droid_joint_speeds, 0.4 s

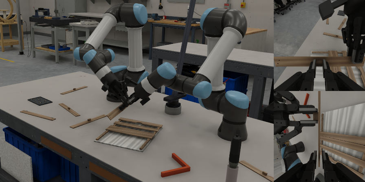R joints 15 8 115 119 45 -7, 436 -2 189, -24 66 -71, 24 -67 -70, 14. L joints 8 6 128 159 50 -53, 511 69 190, 24 -68 -69, -94 -34 0, 17. Camera 1555 1042 698, -72 -62 -29, -66 75 3

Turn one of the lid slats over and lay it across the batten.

[-0.16, -0.13, -0.09, -0.37, 0.03, -0.18, 0.84, -0.03, -0.12, 0.01, -0.18, 0.02, 0.06, 1.00]
